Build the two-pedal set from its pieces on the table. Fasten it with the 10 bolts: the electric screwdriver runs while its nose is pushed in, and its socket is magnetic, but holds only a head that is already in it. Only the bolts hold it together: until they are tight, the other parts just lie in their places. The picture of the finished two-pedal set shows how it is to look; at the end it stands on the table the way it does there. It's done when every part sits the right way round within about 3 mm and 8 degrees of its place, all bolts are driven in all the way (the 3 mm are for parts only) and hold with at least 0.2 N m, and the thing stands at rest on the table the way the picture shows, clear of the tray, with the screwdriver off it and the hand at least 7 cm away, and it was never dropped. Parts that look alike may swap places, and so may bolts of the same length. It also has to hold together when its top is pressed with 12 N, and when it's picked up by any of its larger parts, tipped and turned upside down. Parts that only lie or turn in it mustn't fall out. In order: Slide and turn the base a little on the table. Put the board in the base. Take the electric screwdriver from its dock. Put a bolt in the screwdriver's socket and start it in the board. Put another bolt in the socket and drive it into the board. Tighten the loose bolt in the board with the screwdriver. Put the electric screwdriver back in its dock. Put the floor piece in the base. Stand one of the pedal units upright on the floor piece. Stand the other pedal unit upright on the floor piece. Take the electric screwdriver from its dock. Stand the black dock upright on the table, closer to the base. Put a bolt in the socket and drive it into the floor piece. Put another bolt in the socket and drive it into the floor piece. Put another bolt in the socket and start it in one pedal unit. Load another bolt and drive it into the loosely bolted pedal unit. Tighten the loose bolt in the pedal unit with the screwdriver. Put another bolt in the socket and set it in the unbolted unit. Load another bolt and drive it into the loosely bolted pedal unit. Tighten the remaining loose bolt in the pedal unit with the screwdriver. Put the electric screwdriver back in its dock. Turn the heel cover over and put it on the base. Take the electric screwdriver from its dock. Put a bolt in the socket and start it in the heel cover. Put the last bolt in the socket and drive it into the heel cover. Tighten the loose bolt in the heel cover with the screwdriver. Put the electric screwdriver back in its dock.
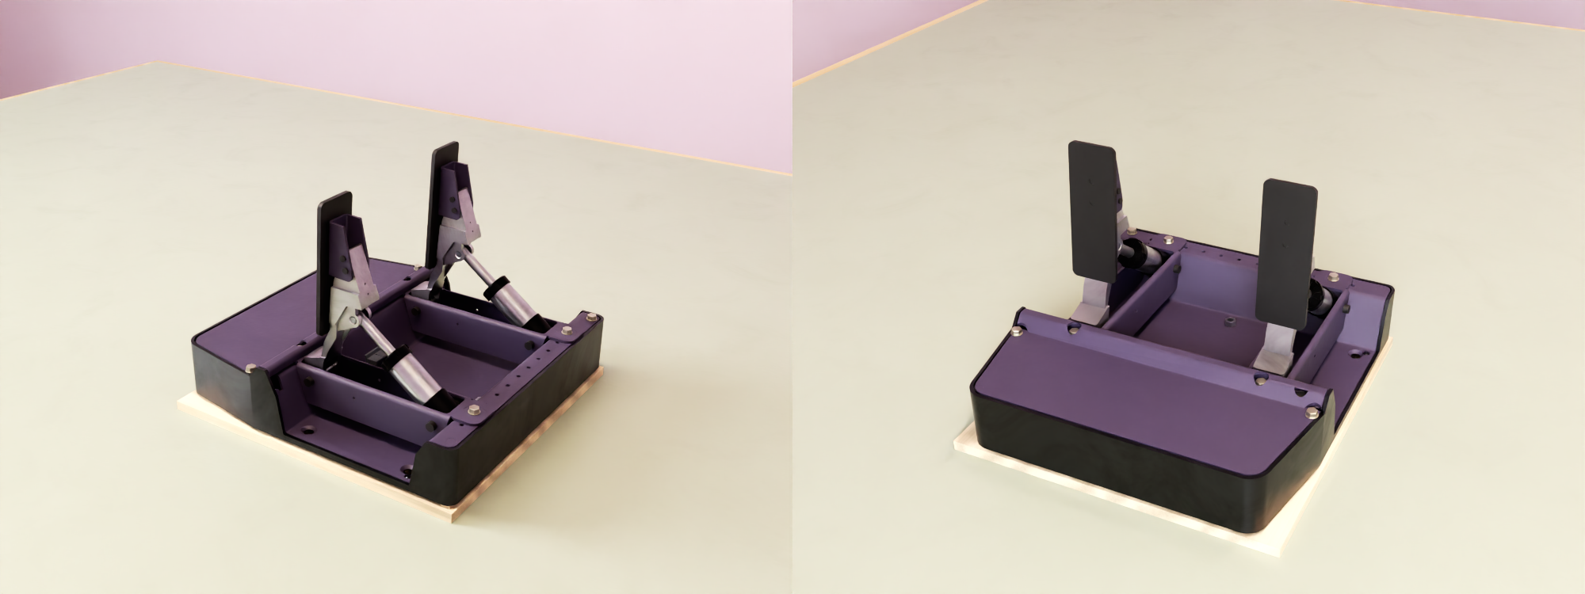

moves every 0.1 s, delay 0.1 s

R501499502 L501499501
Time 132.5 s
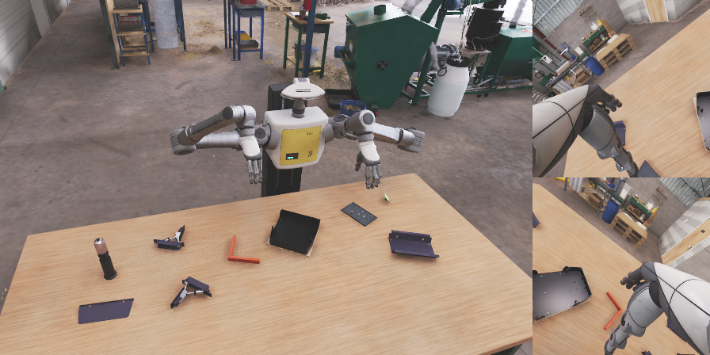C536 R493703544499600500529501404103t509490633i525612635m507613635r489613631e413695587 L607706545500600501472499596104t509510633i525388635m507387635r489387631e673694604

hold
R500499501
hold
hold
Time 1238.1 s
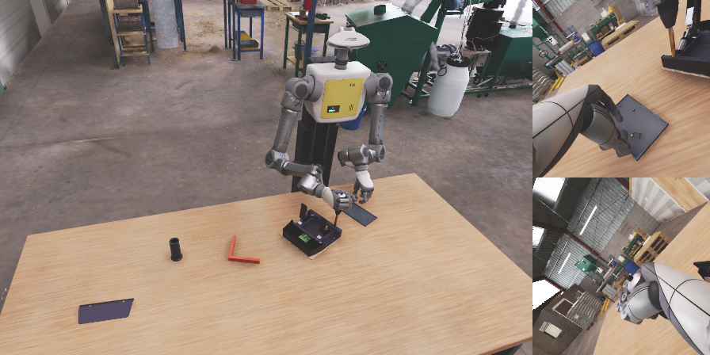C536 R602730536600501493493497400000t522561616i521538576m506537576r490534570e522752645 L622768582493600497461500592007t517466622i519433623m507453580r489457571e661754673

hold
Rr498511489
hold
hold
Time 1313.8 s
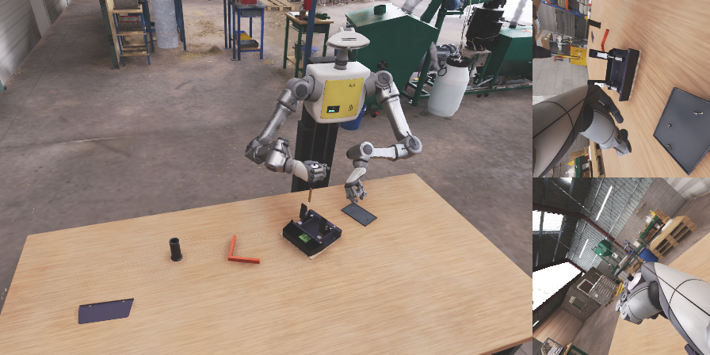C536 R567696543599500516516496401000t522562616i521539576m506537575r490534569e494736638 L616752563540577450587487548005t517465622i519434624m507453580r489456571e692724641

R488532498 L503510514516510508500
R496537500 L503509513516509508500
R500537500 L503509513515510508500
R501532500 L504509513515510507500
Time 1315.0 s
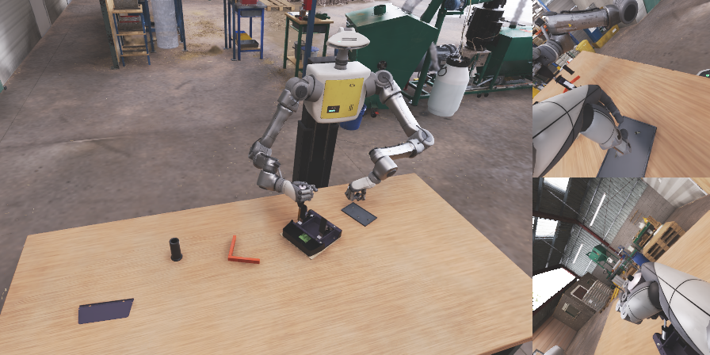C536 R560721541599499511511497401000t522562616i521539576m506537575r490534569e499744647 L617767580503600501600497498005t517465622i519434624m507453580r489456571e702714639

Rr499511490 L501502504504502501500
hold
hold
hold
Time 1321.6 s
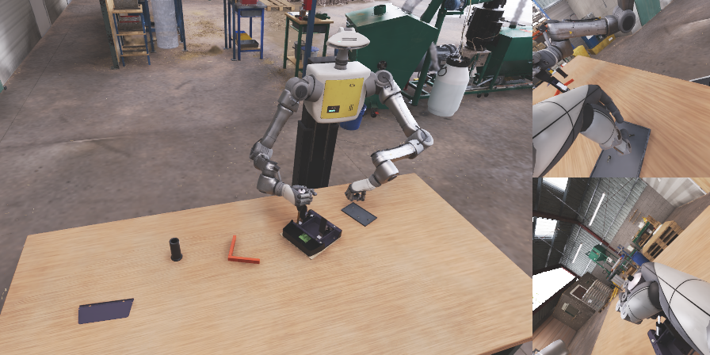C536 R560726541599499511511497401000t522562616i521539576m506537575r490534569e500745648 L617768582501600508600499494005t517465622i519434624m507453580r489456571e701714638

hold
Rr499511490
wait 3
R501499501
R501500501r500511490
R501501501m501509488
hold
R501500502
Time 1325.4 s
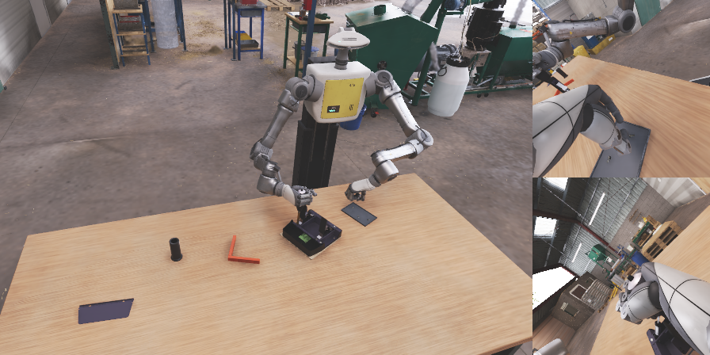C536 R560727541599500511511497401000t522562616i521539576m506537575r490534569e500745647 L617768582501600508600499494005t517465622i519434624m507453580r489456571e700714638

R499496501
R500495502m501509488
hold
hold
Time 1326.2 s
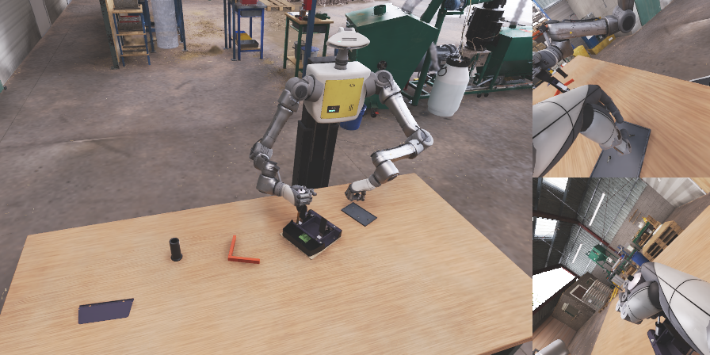C536 R560727541599499511511497401000t522562616i521539576m506537575r490534569e500745648 L617768582501600508600499494005t517465622i519434624m507453580r489456571e701714638

hold
hold
hold
hold
R500500501
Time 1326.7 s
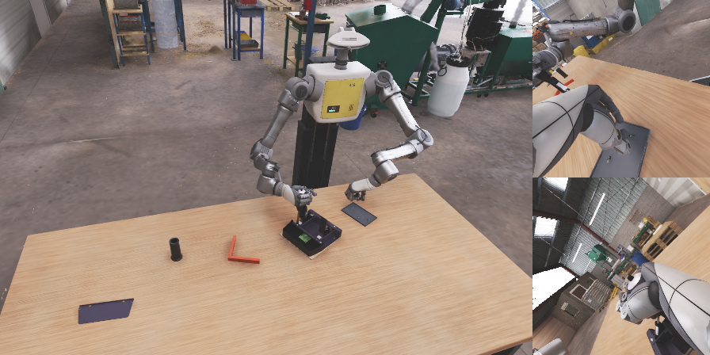C536 R560727541599500511511497401000t522562616i521539576m506537575r490534569e500745648 L617768582501600508600499494005t517465622i519434624m507453580r489456571e701714638

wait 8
Rm499509488r498511490
hold
hold
hold
Rm500509488
hold
hold
Rr499511489
hold
hold
hold
R500498501
R500496501r500511489
hold
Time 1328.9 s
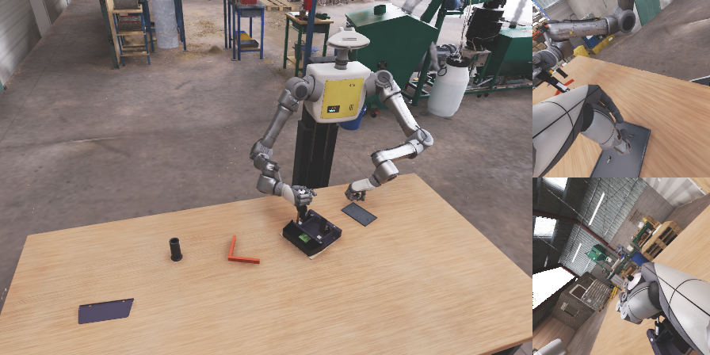C536 R559727541599499511511497401000t522562616i521539576m506537575r490534569e500745648 L617768582501600508600499494005t517465622i519434624m507453580r489456571e700714638

R500496501
Rm501509488
hold
R501499502
Rm500509488r499511490
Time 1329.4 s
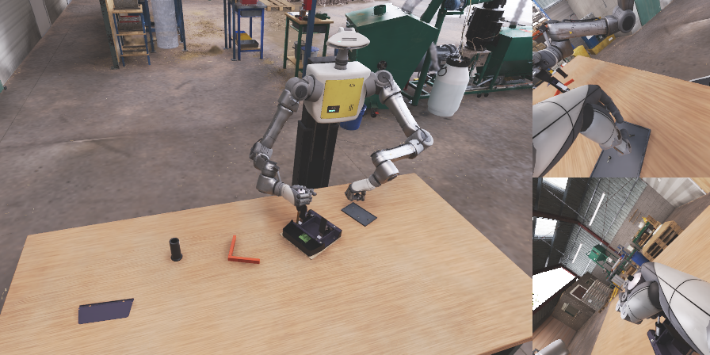C536 R559726541599499511511497401000t522562616i521539576m506537575r491534569e500745647 L617768582501600508600499494005t517465622i519434624m507453580r489456571e701714638

R501500501
R501501501
hold
hold
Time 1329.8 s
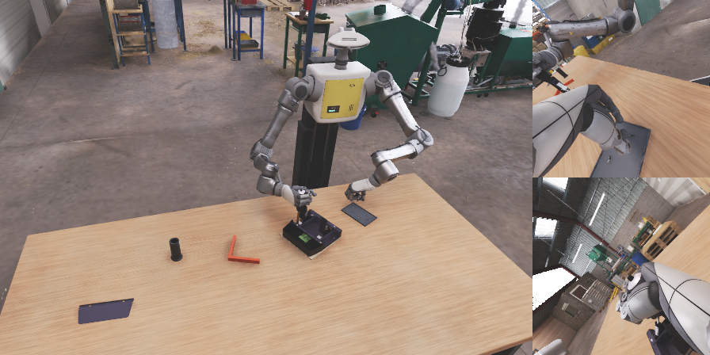C536 R559727541599499511511497401000t522562616i521539576m506537575r490534569e500745647 L617768582501600508600499494005t517465622i519434624m507453580r489456571e701714638

hold
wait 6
R502498501
hold
Ri501508484
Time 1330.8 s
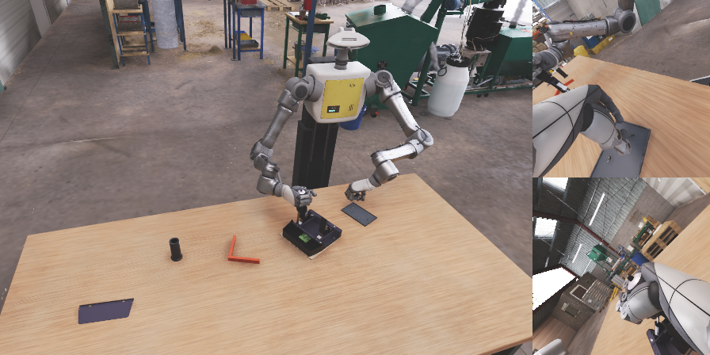C536 R560727541599499511511497401000t522562616i521539576m506537575r490534569e501745647 L617768582501600508600499494005t517465622i519434624m507453580r489456571e701714638

Rr498511490
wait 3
Rr499511490
hold
hold
Rm499509488
hold
R501499501
Rm500509488
R501500502r500511490
hold
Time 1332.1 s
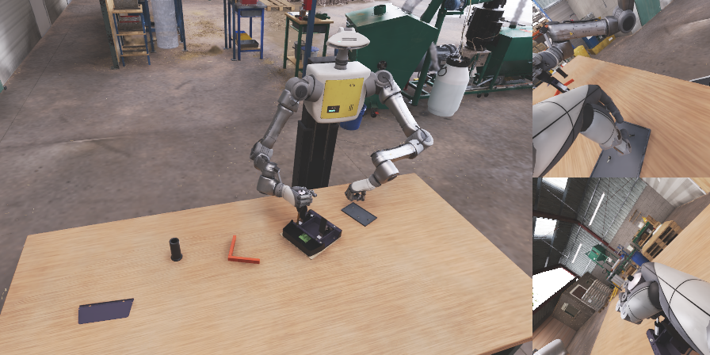C536 R560728540599499511511497401000t522562616i521539576m506537575r490534569e501745647 L617768582501600508600499494005t517465622i519434624m507453580r489456571e701714638

hold
hold
hold
Rr499511490
hold
hold
Rm501509488
hold
hold
hold
Rm500509488
hold
hold
hold
Ri501508485
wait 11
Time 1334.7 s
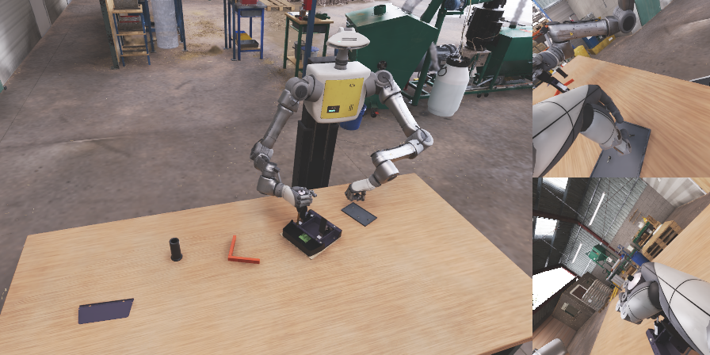C536 R560728541599499511511497401000t522562616i521539576m506537575r490534569e501745647 L617768582501600508600499494005t517465622i519434624m507453580r489456571e701714638

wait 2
R500497501m499509488
R500496501
hold
R501498501m500509488
R501500501
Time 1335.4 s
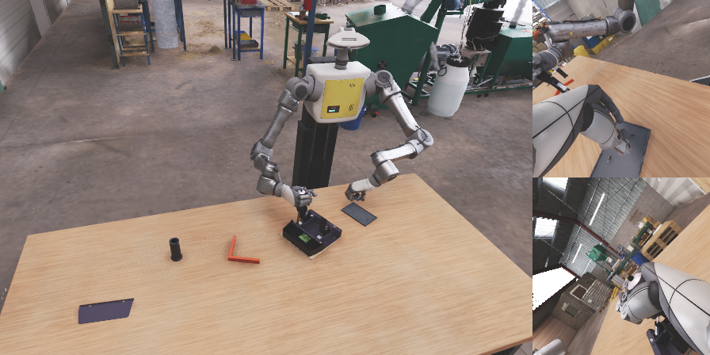C536 R560728540599499511511497401000t522562616i521539576m505537575r490534569e501745647 L617768582501600508600499494005t517465622i519434624m507453580r489456571e701714638

Rr498511490
hold
hold
Rr499511490
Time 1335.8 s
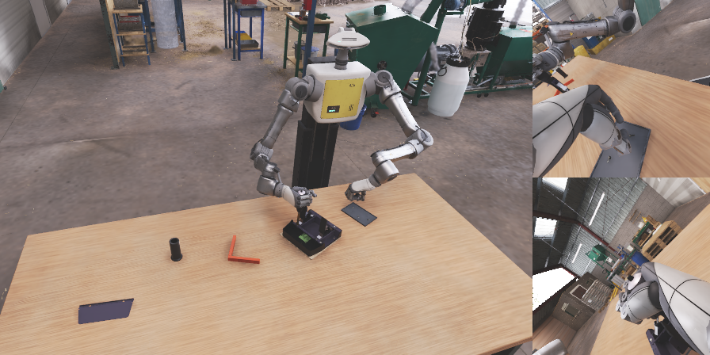C536 R560728540599499511511497401000t522562616i521539576m506537575r490534569e501745647 L617768582501600508600499494005t517465622i519434624m507453580r489456571e701714638

hold
hold
hold
hold
hold
Ri500508485m501509488
hold
Rr500511490
hold
hold
Rm500509488
hold
hold
hold
Rr499511490
Ri501508484
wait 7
R501499502
R501500502
R502501502
R502502502
R501503502
hold
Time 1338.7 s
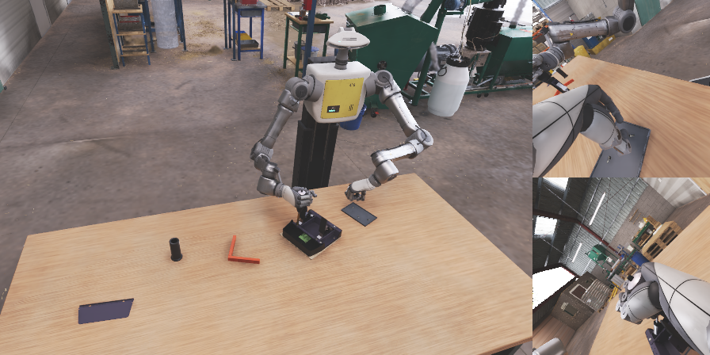C536 R560729541599500511511497401000t522562616i521539576m506537575r490534569e501745647 L617768582501600508600499494005t517465622i519434624m507453580r489456571e701714638

hold
Rm499509488
hold
hold
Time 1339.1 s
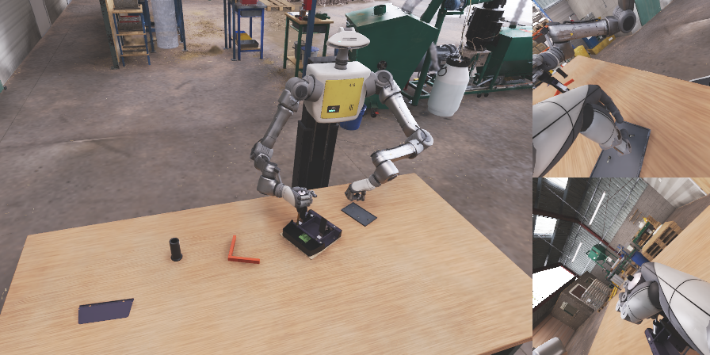C536 R560729541599500511511497401000t522562616i521539576m506537575r490534569e501745647 L617768582501600508600499494005t517465622i519434624m507453580r489456571e700714638

hold
Ri501508485m500509488r498511490
hold
R500499501
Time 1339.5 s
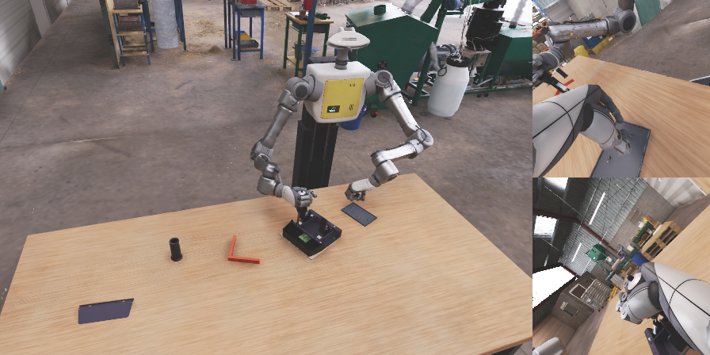C536 R560729541599500511511497401000t522562616i521539576m506537575r490534569e501745647 L617768582501600508600499494005t517465622i519434624m507453580r489456571e700714638

R500497501
R500497502
R500498502
Rr499511490
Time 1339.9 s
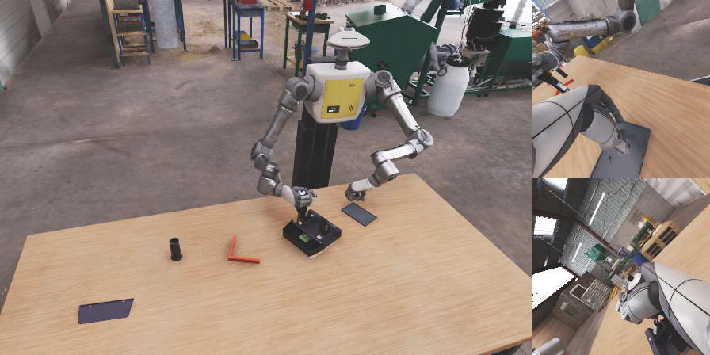C536 R560728541599500511511497401000t522562616i521539576m506537575r490534569e501745648 L617768582501600508600499494005t517465622i519434624m507453580r489456571e700714638

hold
hold
Rr500511489
hold
Rm501509488
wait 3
R500498502500499500500
R500497503500496500500
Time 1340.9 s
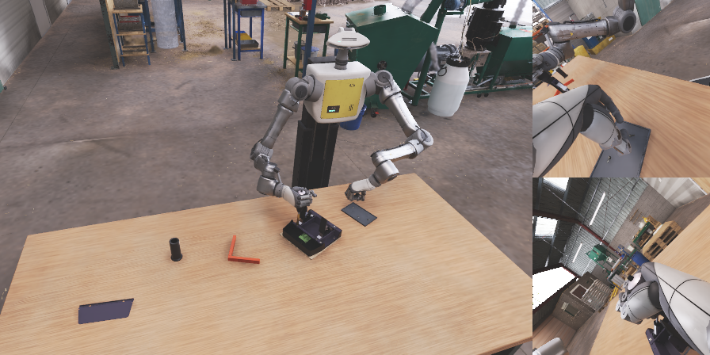C536 R560728541599499511511497401000t522562616i521539576m506537575r490534569e501745648 L617768582501600508600499494005t517465622i519434624m507453580r489456571e701714638

R500495503501495501500
R500494502m500509488r499511490
R501491501500501501500
R501490500500505501500
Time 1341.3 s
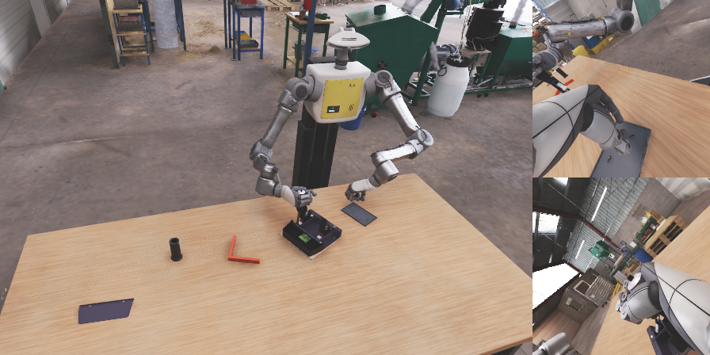C536 R560727541599499515515497401000t522562616i521539576m506537575r490534569e500744646 L617768582501600508600499494005t517465622i519434624m507453580r489456571e701714638

R501489500500505501500
R502489501
R502491501
hold
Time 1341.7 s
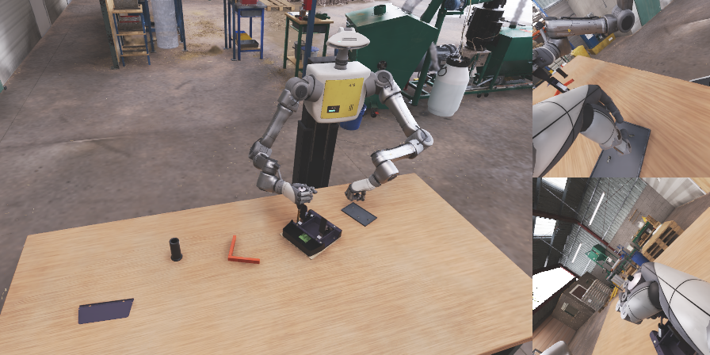C536 R560723541599499511511498401000t522562616i521539576m506537575r490534569e499744647 L617768582501600508600499494005t517465622i519434624m507453580r489456571e701714638

hold
hold
hold
hold
Rm499509488
R501498501
hold
hold
hold
hold
Rm500509488
hold
hold
Rr498511490
hold
hold
hold
Rm501509488r499511490
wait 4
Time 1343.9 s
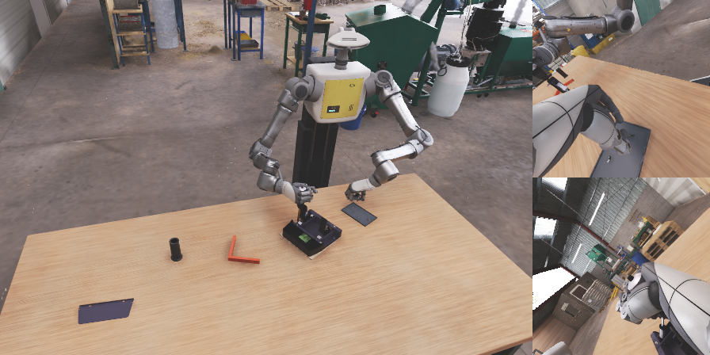C536 R560723540599499511511498401000t522562616i521539576m506537575r490534569e499744647 L617768582501600508600499494005t517465622i519434624m507453580r489456571e701714638

hold
Rr500511490
hold
hold
Rm500509488
hold
hold
hold
Rr499511490
hold
hold
Rm499509488
hold
Ri500508484
hold
hold
hold
hold
Rm500509488
hold
hold
hold
Rm501509488
Ri501508485
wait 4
L501503501500501501500
Rr498511490 L501509501500502501500
L501517500500503500500
L500522500500504500500
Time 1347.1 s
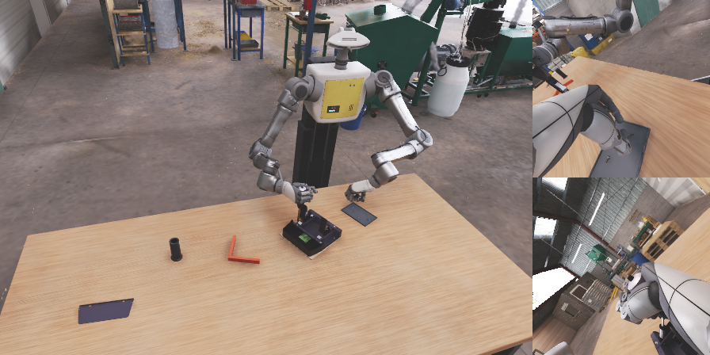C536 R560723540599499511511498401000t522562616i521539576m506537575r490534569e499744647 L617771582501600508600500492005t517465622i519434624m507453580r489456571e699715638

Rm500509488 L500520501500504500500
L501512502
L501505502
Rr499511489 L501501502
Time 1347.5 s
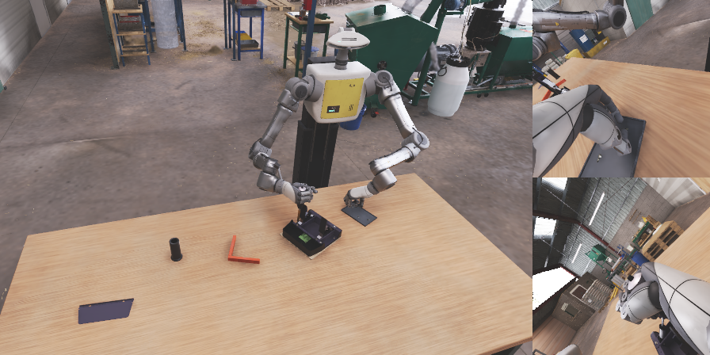C536 R560723540599499511511498401000t522562616i521539576m506537575r490534569e499744647 L617778582501600509599500488005t517465622i519434624m507453580r489456571e697717638

hold
hold
Rr500511490
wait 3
L500501501
L500503502
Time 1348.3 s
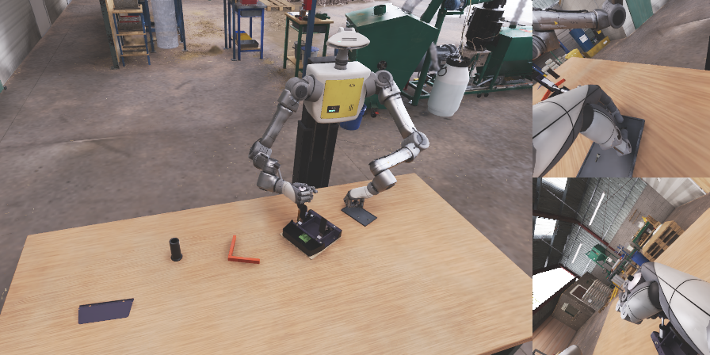C536 R560723540599499511511498401000t522562616i521539576m506537575r490534569e499744647 L617778582501600509599500488005t517465622i519434624m507453580r489456571e697717638

Rm499509489 L500504502
L500503502
hold
hold
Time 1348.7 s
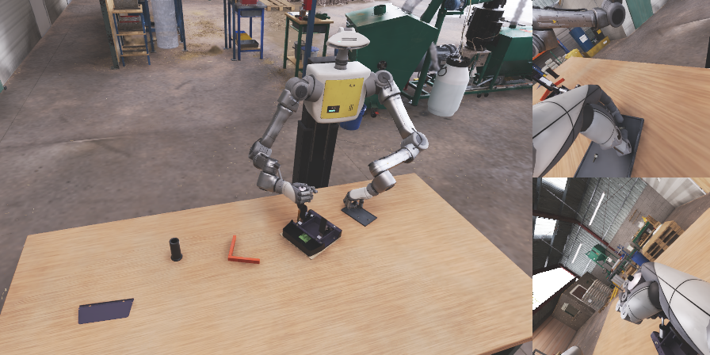C536 R560723540599499511511498401000t522562616i521539576m505537576r490534569e499744647 L617780582501600509599500488005t517465622i519434624m507453580r489456571e696718638

Rm500509488
Rr499511490
Li499499500
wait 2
L501499501
L501498501i499499501
Ri501508484
Rm501509488 Lt500498500i500501501
Lt500499500i500501500
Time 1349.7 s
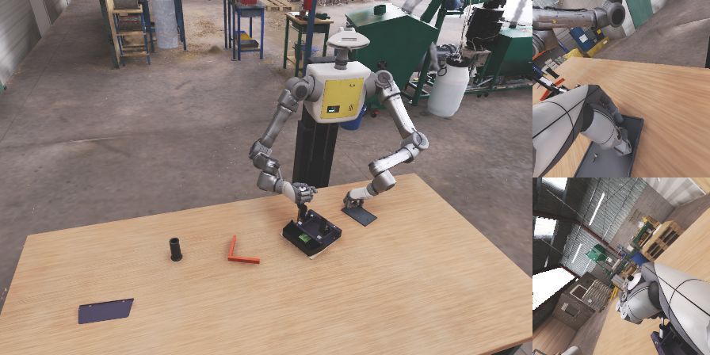C536 R560723540599499511511498401000t522562616i521539576m506537576r490534569e499744647 L617780582501600509599500488004t517464622i518434624m507453580r489456571e696718638

L501499501t501496499i501504498m500500499r500500499
Lt500493498i501508497m500500496r500500497
Rm500509488 Lt500494498i501506497r500500497
Lt500495498i501505498m500500496r500500497
Lt500495499i501504499m500500497r500500497
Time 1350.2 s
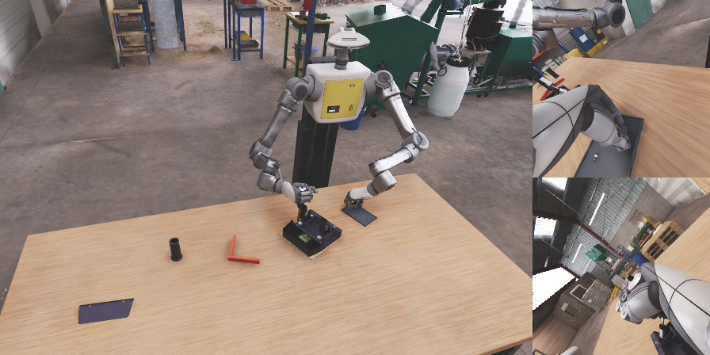C536 R560723540599499511511498401000t522562616i521539576m506537576r490534569e499744647 L617780582501600509599500488000t519457620i520441621m507453576r489456568e696718638

Lt500496499m500500497r500500497
Lt500499500i500501500m500500497r500500497
Li500501500m500500497r500499497
Lm500499498
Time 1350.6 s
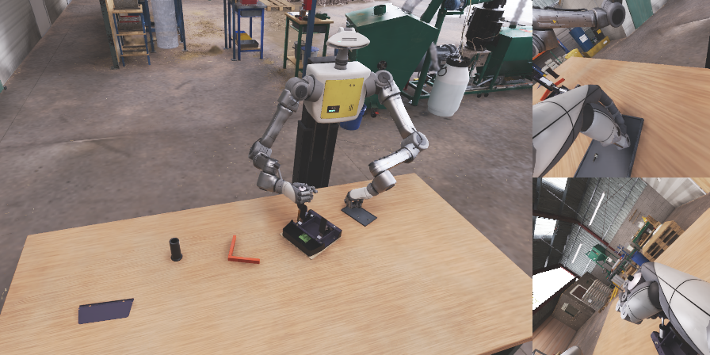C536 R560723540599499511511498401000t522562616i521539576m506537576r490534569e499744647 L617780582501600509599500488000t519456620i520442621m507453572r489456564e696718638

hold
Li500501500m500500501r500500501
hold
hold
Lt500498500i500502499
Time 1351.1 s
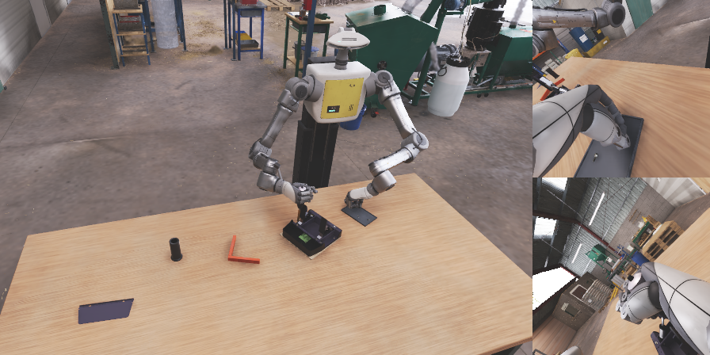C536 R560723540599499511511498401000t522562616i521539576m506537576r490534569e499744647 L617780582501600509599500488000t519456620i520442622m507453572r489455564e696718638

Lt500497500i500503499m500499499r500499499
Rr498510489 Lt500498500i500502500e491515507
Lt500498500
Li500502499m500500501
